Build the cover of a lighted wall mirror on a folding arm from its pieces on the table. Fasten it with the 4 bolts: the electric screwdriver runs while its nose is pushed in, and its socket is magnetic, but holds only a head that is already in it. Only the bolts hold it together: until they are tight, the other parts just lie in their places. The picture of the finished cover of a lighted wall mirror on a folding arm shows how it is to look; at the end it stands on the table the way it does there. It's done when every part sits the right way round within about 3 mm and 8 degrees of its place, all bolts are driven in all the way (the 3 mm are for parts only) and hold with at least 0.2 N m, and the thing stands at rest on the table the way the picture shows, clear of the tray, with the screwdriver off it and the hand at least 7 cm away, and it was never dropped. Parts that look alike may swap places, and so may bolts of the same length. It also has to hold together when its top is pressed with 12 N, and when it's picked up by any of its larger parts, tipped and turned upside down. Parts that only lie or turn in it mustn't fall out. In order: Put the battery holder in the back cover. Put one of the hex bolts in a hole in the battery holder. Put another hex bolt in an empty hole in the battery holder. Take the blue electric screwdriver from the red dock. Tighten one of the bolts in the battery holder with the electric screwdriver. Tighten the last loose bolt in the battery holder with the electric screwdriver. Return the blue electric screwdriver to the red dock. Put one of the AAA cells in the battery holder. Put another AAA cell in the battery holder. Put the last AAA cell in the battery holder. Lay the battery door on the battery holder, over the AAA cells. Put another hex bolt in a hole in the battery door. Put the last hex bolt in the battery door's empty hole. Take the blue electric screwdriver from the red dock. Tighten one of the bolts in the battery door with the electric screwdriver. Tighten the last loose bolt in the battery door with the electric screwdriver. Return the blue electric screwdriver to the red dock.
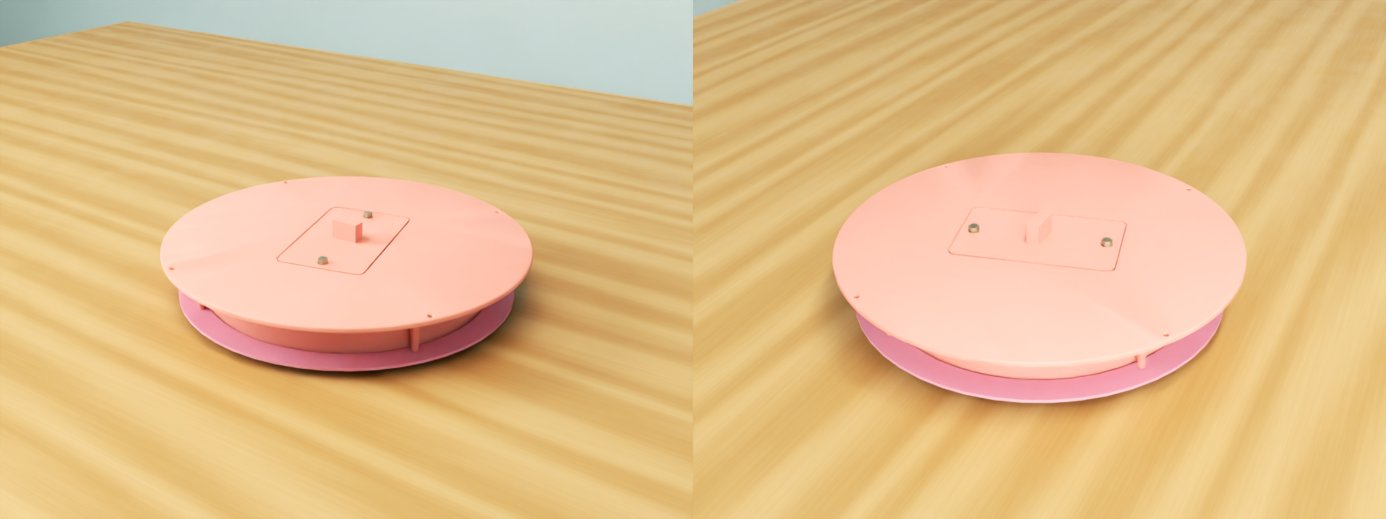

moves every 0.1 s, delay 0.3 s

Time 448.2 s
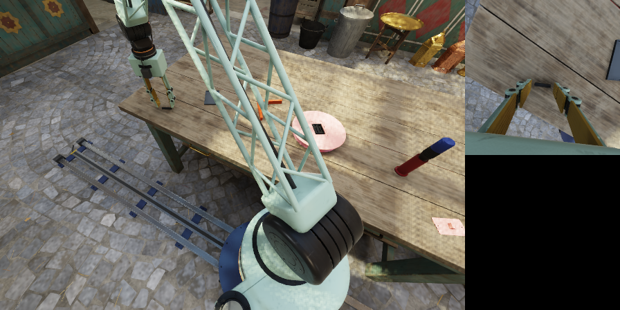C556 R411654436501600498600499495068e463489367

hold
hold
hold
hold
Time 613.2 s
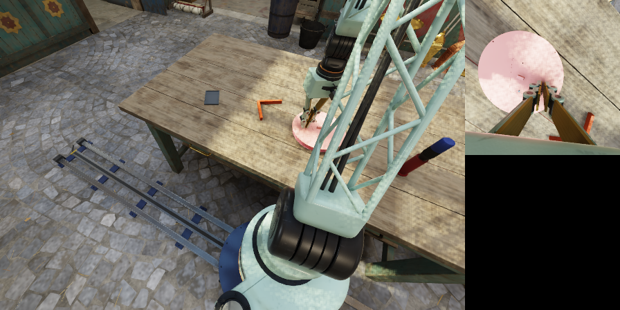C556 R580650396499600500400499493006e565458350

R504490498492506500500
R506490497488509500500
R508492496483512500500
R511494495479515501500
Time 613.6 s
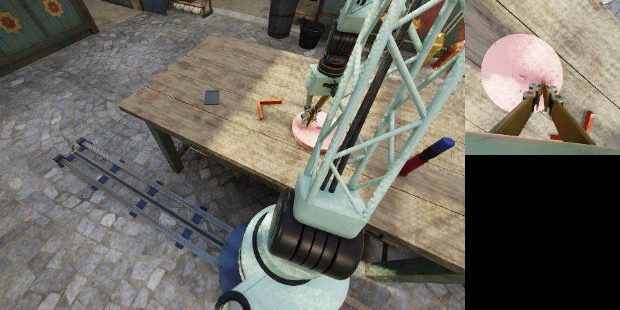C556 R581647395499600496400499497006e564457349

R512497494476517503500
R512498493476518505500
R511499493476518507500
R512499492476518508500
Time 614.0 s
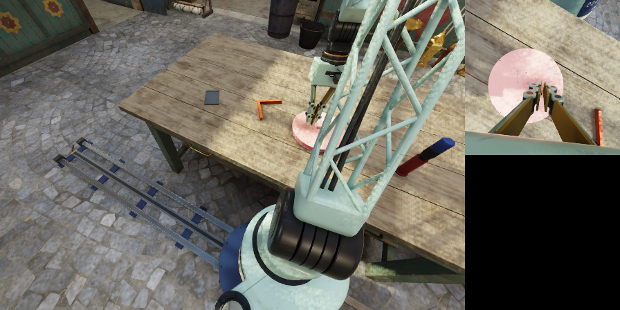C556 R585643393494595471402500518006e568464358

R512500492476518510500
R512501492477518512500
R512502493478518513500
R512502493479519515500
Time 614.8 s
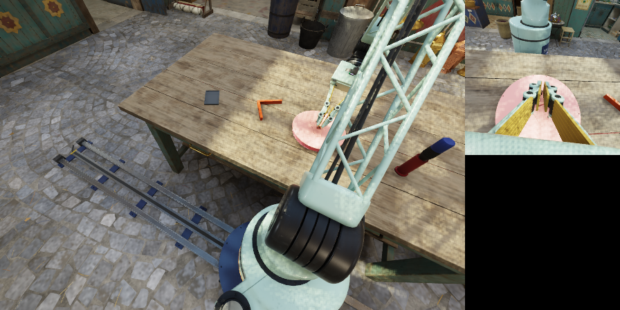C556 R594642388447557437424500564006e604500382

R508507495488514515500
R506506496491511512500
R504506498495507508500
R502505498497504505500
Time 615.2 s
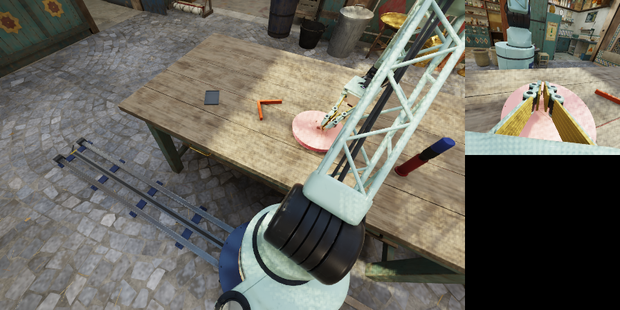C556 R599644386423529443440500580006e625521384

R500504499
hold
hold
hold
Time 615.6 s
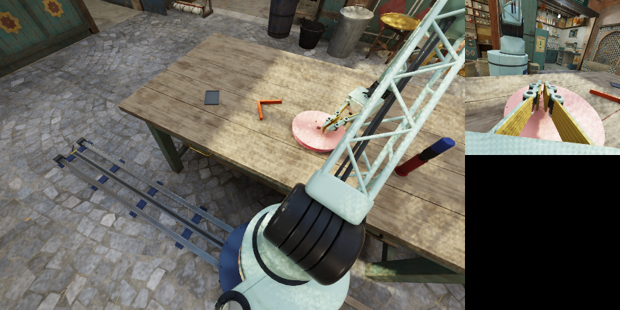C556 R600646385417519447446500584006e631529384

hold
hold
hold
hold
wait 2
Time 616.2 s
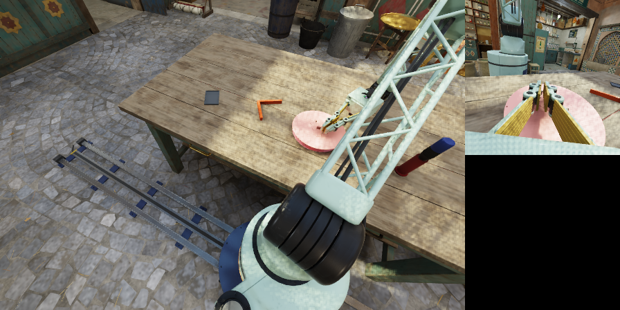C556 R600646385418520447446500584006e631529384

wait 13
R500501500
R501503500
R501505500
R500506499
R500506499
R500505499
R501503500
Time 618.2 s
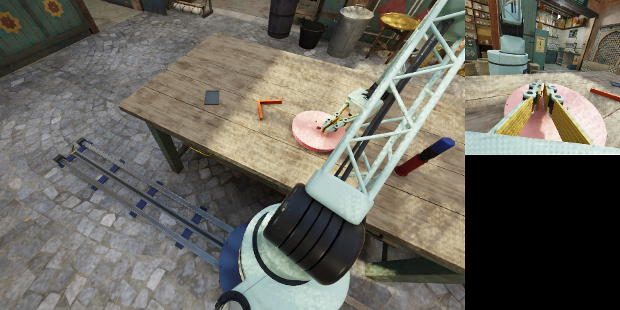C556 R600648385418520447446500584006e632530384

hold
hold
hold
hold
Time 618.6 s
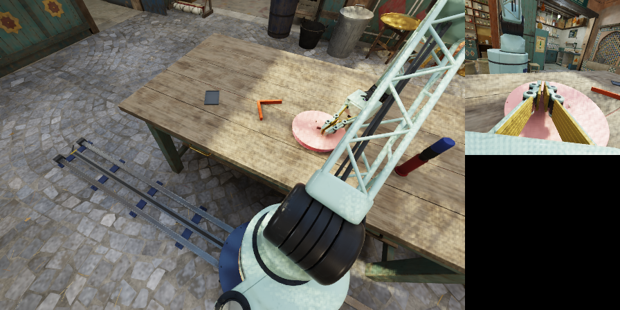C556 R600649385418520447446500584006e632532384

hold
hold
hold
hold
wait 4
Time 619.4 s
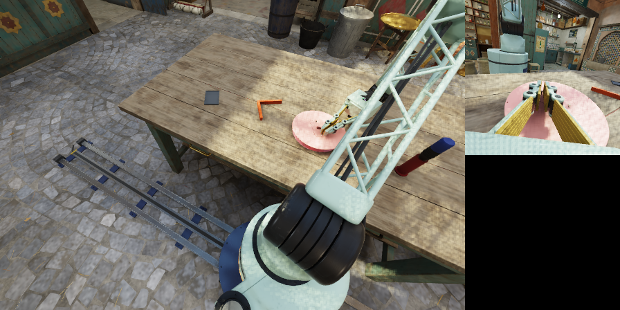C556 R600649385418520447446500584006e632531384

hold
R500501500
R500502500
R500502501
R500502501
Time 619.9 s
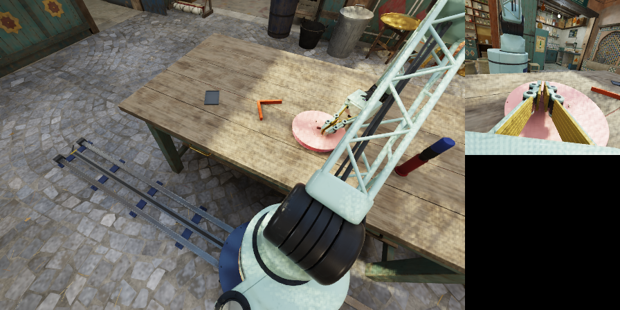C556 R600649385418520447446500584006e632531384

hold
R500500500
hold
hold
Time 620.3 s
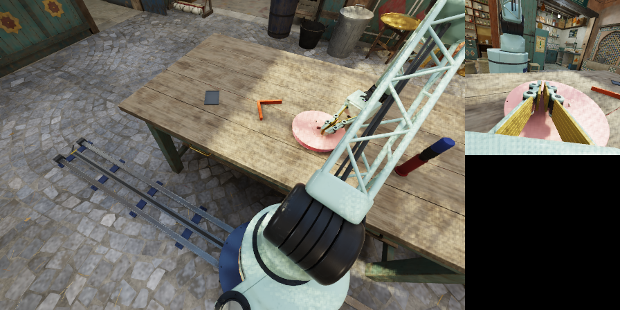C556 R600650385418520447446500584006e632532385

hold
R500500500500500500515
R500500500500500500507
hold
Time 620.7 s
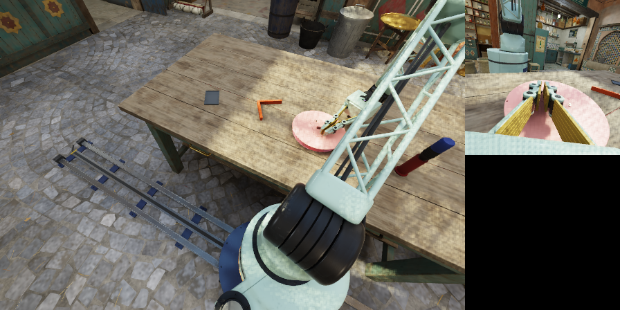C556 R600650385418520447446500584006e632532385

hold
hold
hold
hold
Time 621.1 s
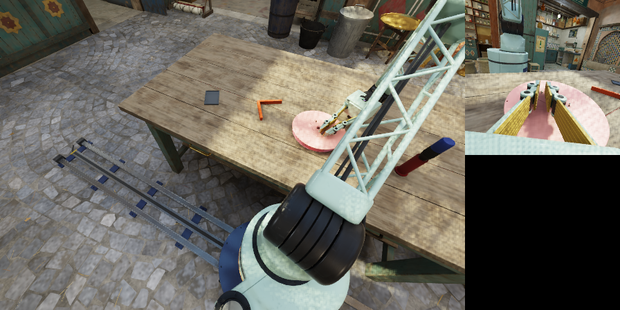C556 R600650385418520447446500584014e632532385

hold
hold
hold
hold
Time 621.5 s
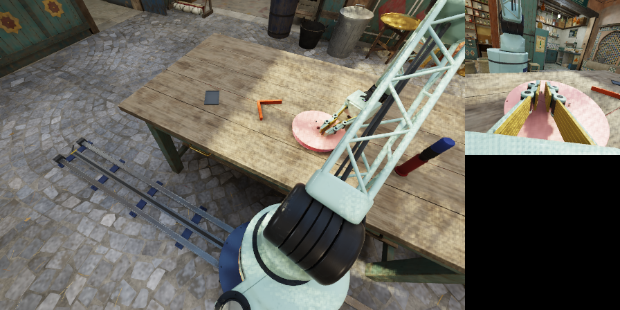C556 R600650385418520447446500584013e632532385

hold
hold
hold
R500499500
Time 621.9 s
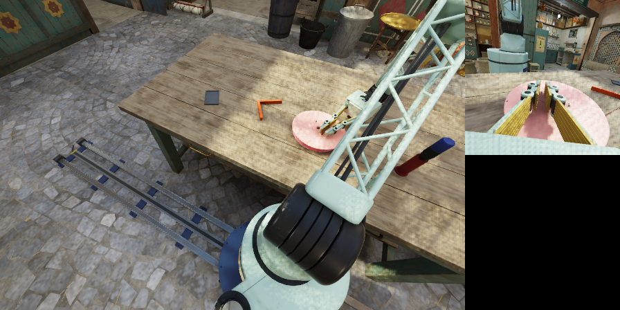C556 R600650385418520447446500584013e632532385

R500498500
R500495500
R501493500501500499500
R501491500502500496500
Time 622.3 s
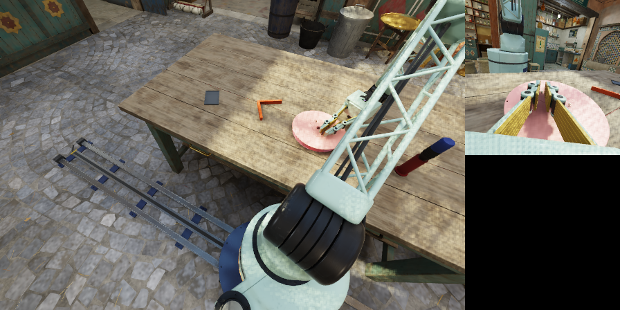C556 R600649385418520447446500584013e632532385

R502490500505500492503
R502490501508500488500
R502492502510500484504
R503494502512500480500
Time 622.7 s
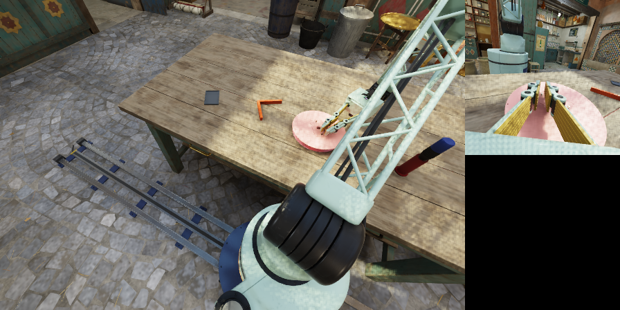C556 R600647385418524447446501584013e630525382

R504495502514500477504
R504495503515500476500
R503496504515499476503
R504496503515499475500
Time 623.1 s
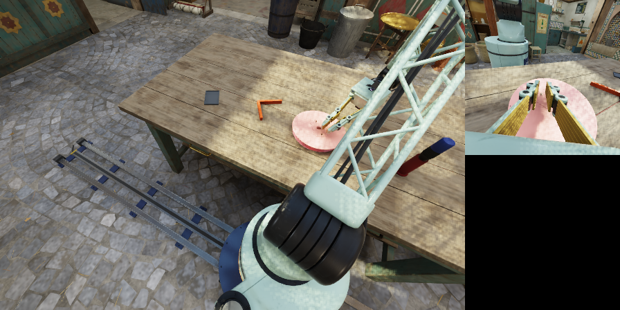C556 R601644386426549453446500584023e621503373

R505496503516500474500
R505496503516500474500
R505497503515499476500
R505497503513499479500
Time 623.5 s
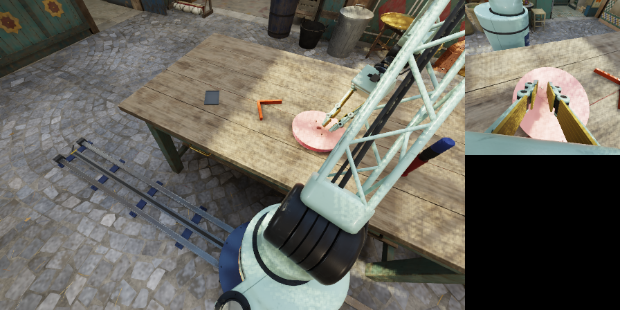C556 R603643387451581469447500585026e604479359

R504497502510500483505
R502498502507500488500
R501499501504500492500
R501499501502500496500
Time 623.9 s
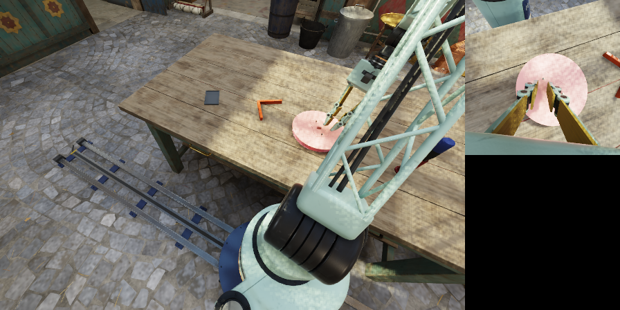C556 R604642388474595484446500584026e589463347

R500499500501500498497
hold
hold
hold
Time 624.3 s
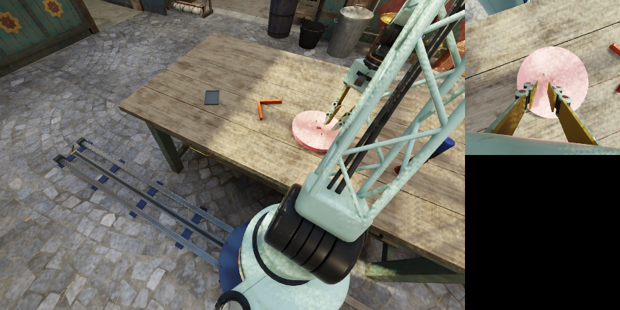C556 R605642388483598489446500584031e585460344

hold
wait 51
R500497500
R501493499500500500504
R503489498500501500500
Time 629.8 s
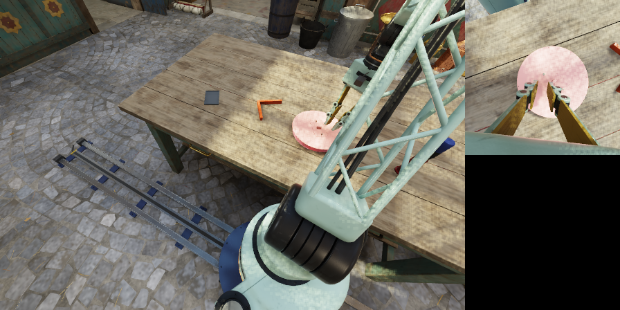C556 R605642388484598489446500584028e585460344

R506484496500504500500
R512478492500507499500
R519474487501510498505
R525472482501513498500
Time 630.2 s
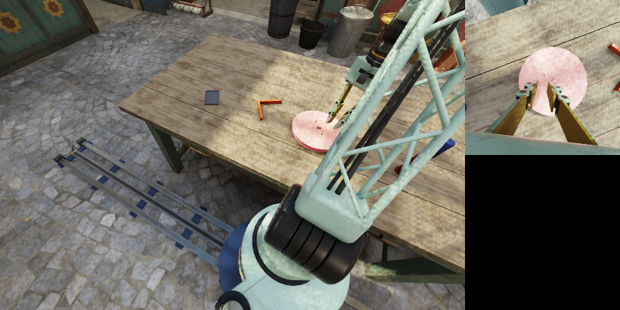C556 R606637387484598490448500585032e584458340

R530473478501515498505
R534473476500516497500
R537475476500517496506
R537476476499518496500
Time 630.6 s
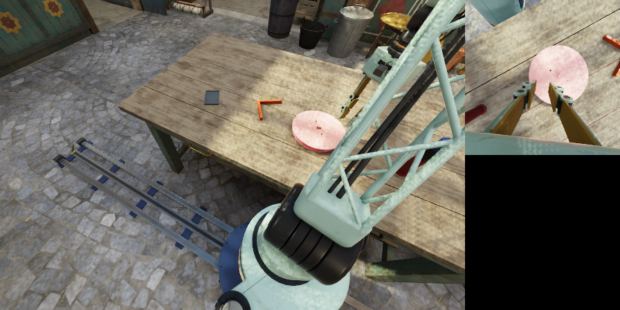C556 R616626381485599495464499593041e583452327

R537478474499517496505
R538479474499517496500
R539480473498518495505
R540482472498518495500
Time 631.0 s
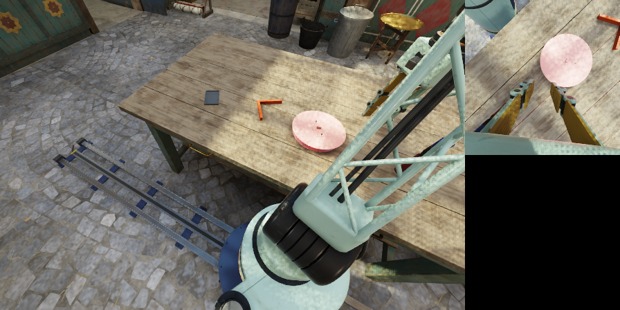C556 R631616371488599500489499599053e583447314

R541484471498517495503
R541486471497517496500
R541488472497517496500
R539491473497517495500
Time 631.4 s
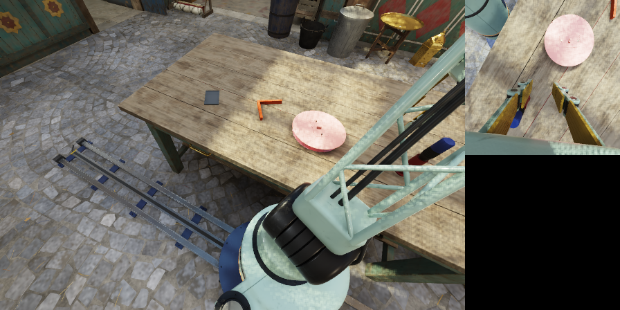C556 R648608359493600502514499599061e584445305

R535493475497515495500
R530495479497513496500
R524497483497510497504
R517498488498507497500
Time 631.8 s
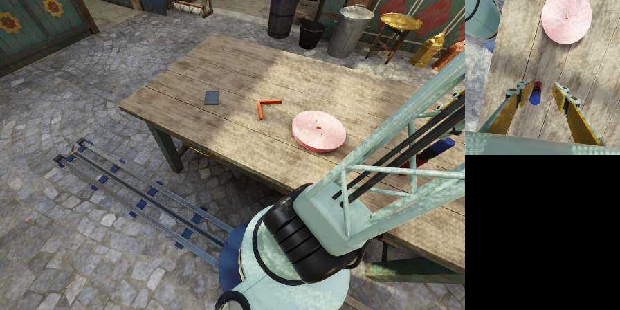C556 R666603347498600501540500592061e588445299

R510499494498504498500
hold
R501501500
R500501500499500499497
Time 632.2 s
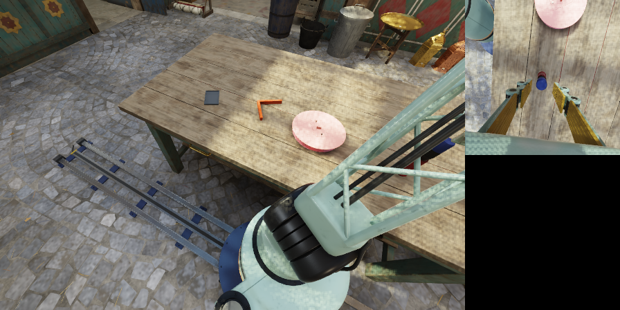C556 R672602343500600500548500588065e590445298

R500500500
hold
hold
hold
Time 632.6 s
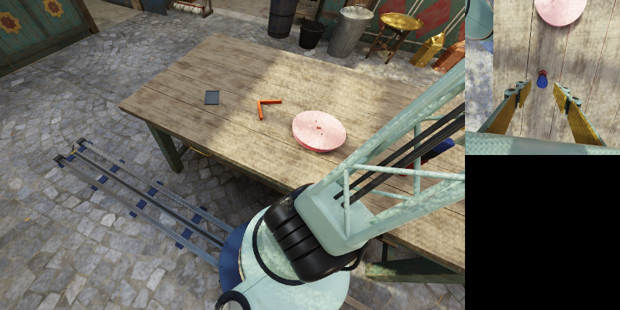C556 R672602343501600499548501588063e590446298

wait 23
R500502500
R500504500
R500510500
R500516499501499500500
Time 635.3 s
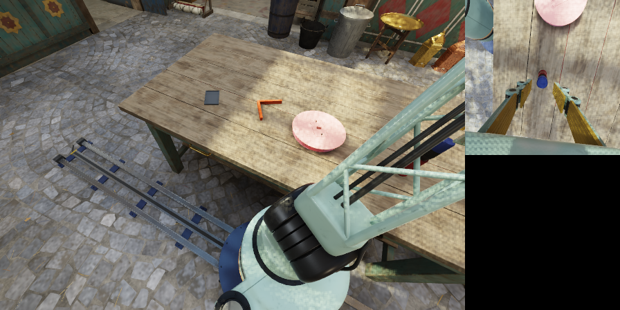C556 R672602343501600499548501588062e590446298

R500522499
R500525499501500500500
R499527500
R499527500500500500500
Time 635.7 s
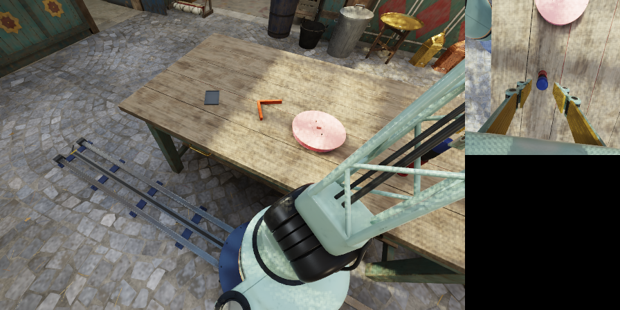C556 R672608342501600499548500588062e593447300

R499524501
R500521501500500500489
R499515500
R500509500
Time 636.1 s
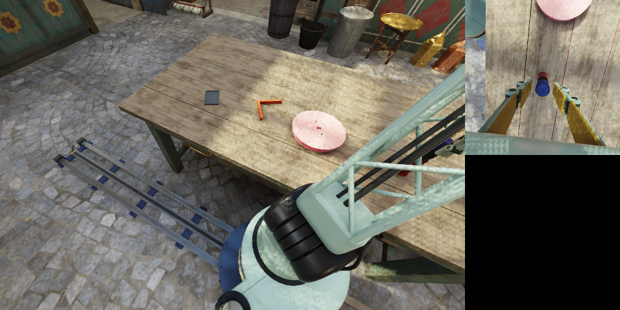C556 R671621343500600499548501588062e600450303

R500504500
hold
hold
R500499500500500499464
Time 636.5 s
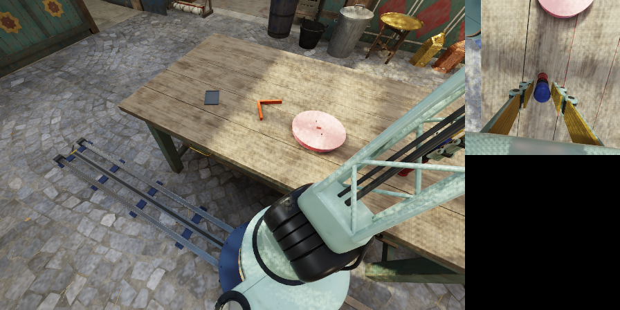C556 R671624343500600500548500588051e603452305

hold
R500500500500500500500
hold
hold
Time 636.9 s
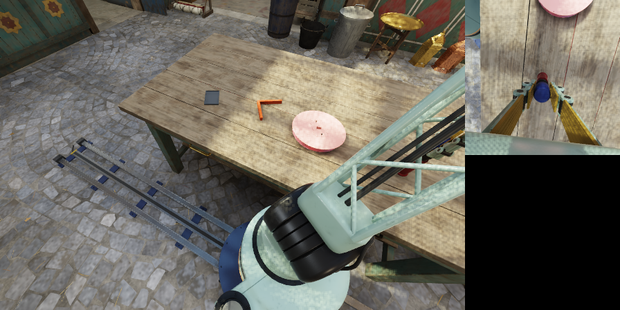C556 R671624343501600500548500588037e602452305

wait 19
R501498500
R501493500
R501485500
R500478500
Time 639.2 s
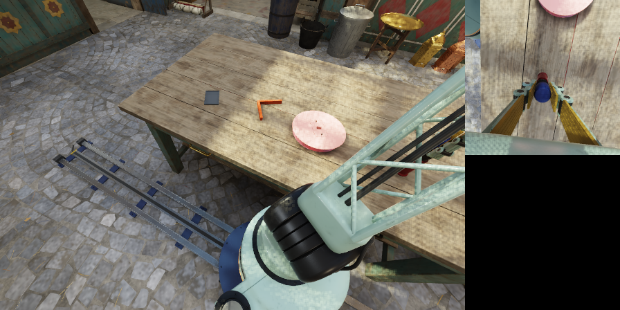C556 R672624343500600499548500588037e603452305

R499469500
R499462500
R498457501
R496459504499499500500
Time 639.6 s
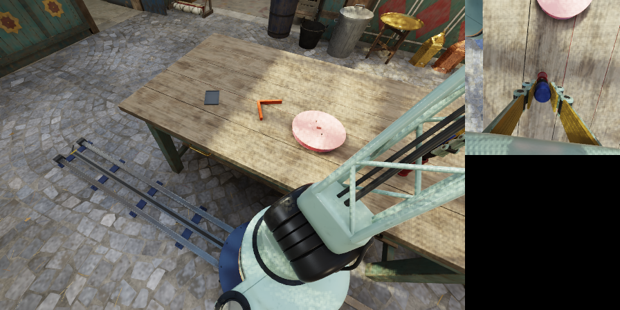C556 R672618343501600500548500588037e597449302

R490463509498498501500
R484469516498497501500
R478478523497495502500
R472485531497494502500
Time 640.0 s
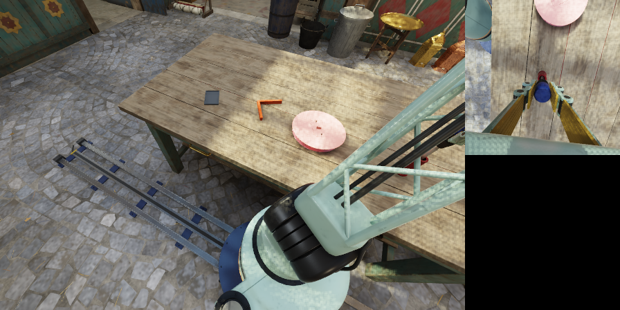C556 R670599344501600499547501588037e587444298

R468492536497493502500
R465497538497492503500
R464500538497492503500
R464502538498492503500
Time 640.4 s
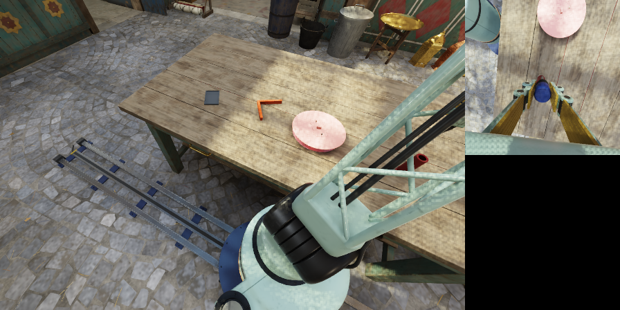C556 R660592354500600494541505591037e580443301

R463504537498492503500
R463507537498492503500
R462510538497492503500
R462512537497492503500
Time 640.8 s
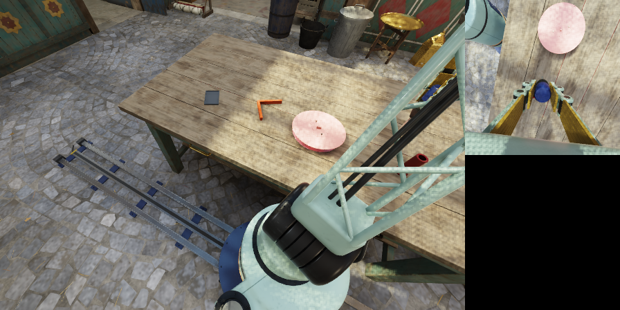C556 R646592369500599488530512595037e576444310

R462514537498493502500
R463515537498493502500
R463516537498492502500
R464517537497492503500
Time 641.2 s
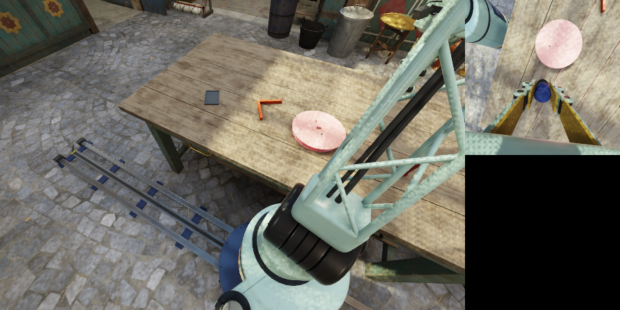C556 R630596384500598482518518597037e573447322

R464518535497492502500
R466521535497493502500
R469520531498493501500
R475518526499494502500
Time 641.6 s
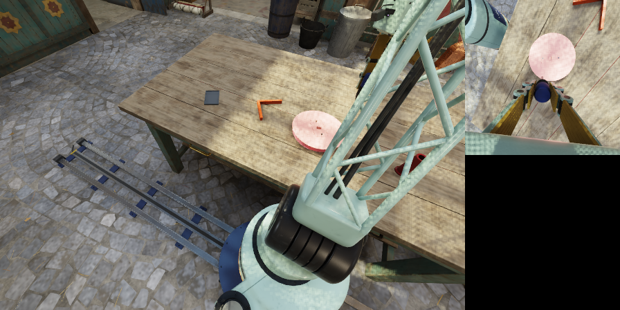C556 R615603399501597476507524597037e570452336

R481512519500496502500
R489509513500498501500
R493505507500499501500
hold
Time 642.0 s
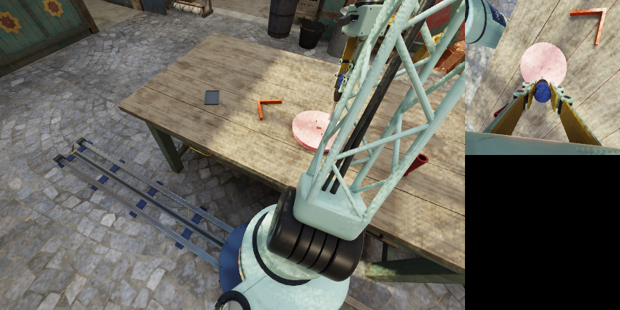C556 R603611411503596472497528596037e567457348

hold
hold
hold
hold
